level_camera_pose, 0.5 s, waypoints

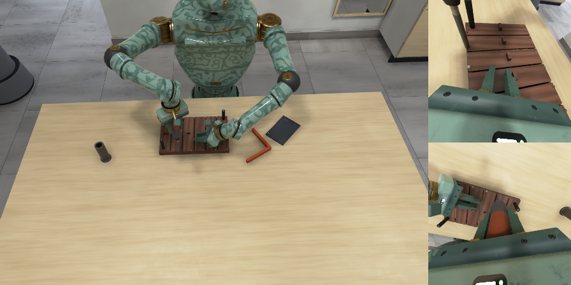R -167 1000 777, 0 100 0, -85 0 -52, 34. L -86 1146 838, -76 60 25, 32 0 95, 20. Base. Camera 1190, -1 82 58, 100 1 0
R458750444500600500415500448034 L479786459424560525532500595020 B500500500

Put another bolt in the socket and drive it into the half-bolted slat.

R458748444500600499415500448000 L479788460
